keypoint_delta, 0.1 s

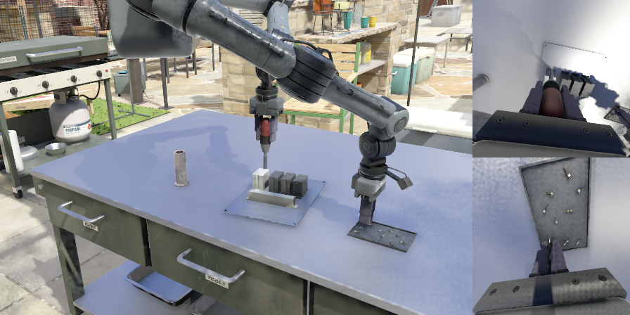R 326 578 1037, -4 100 3, -57 0 -82, 8. L 80 439 1320, -2 100 -5, 90 0 -43, 35. Base. Camera 601, -1 36 93, 100 3 0

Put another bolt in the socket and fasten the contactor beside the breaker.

R500507501502500504497500496 L500504499479500513524500492 B500500500
